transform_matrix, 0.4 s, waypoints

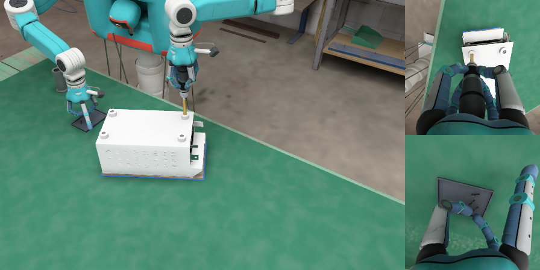R 428 22 42, 0 0 -100, 82 -57 0, 6, tips 0 -9 111, 93 0 111, 0 10 111, -96 0 108. L 367 402 259, 1 1 -100, 42 91 1, 22, tips 0 17 122, 19 0 123, 0 -18 122, -17 0 122. Base. Camera 1129 886 848, -66 -36 -66, -48 87 0
right matrix: 0.573 0.819 0.001 0.428 0.819 -0.573 -0.001 0.022 0.000 0.001 -1.000 0.042; gripper: 0.006; thumb: 0.000 -0.009 0.111; index: 0.093 0.000 0.111; middle: 0.000 0.010 0.111; ring: -0.096 0.000 0.108
left matrix: -0.906 0.424 0.008 0.367 0.424 0.906 0.010 0.402 -0.003 0.012 -1.000 0.259; gripper: 0.022; thumb: 0.000 0.017 0.122; index: 0.019 0.000 0.123; middle: 0.000 -0.018 0.122; ring: -0.017 0.000 0.122
base: 0.000 0.000 0.000

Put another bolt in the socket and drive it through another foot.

right matrix: 0.573 0.820 0.001 0.429 0.820 -0.573 -0.001 0.022 -0.001 0.001 -1.000 0.042; thumb: 0.000 -0.010 0.112; index: 0.096 0.000 0.108
left matrix: -0.905 0.426 0.006 0.367 0.426 0.905 0.010 0.403 -0.001 0.011 -1.000 0.254; gripper: 0.007; thumb: 0.002 -0.009 0.104; index: -0.018 0.003 0.094; middle: 0.008 0.016 0.097; ring: 0.013 0.004 0.101
